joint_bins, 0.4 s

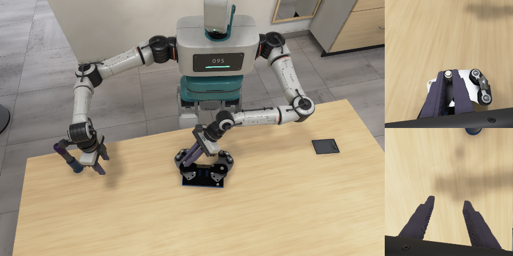R joints 78 70 -71 82 -95 98 -73, 471 -486 149, 0 0 -100, -99 10 0, 55. L joints 78 16 -88 102 62 -54 26, 461 -144 131, 27 -59 -76, -90 -43 0, 13. Torso joints 323. Base. Camera 926 -127 1114, -54 1 -84, 4 100 -1

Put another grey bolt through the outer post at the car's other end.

128 128 128 128 128 128 128 109 126 128 127 127 126 129 128 1 128 128 128 128
